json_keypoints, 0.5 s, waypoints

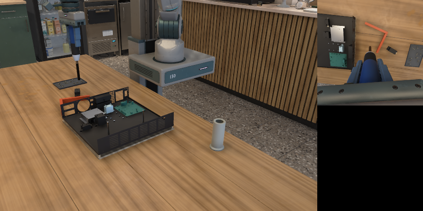R 44 -467 1037, 0 -1 -100, -98 -21 0, 33. Base. Camera 1146 -868 1304, -72 54 -43, 59 81 0
{"arm": {"points": [44.0, -465.7, 1157.3, 69.9, -461.5, 1037.3, 18.4, -472.3, 1037.3]}, "base": [0.0, 0.0, 0.000]}

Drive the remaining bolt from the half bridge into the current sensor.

{"arm": {"points": [-50.9, -441.3, 1129.8, -31.4, -449.6, 1009.7, -71.2, -434.3, 1009.8]}, "base": [0.3, 0.0, 0.001]}
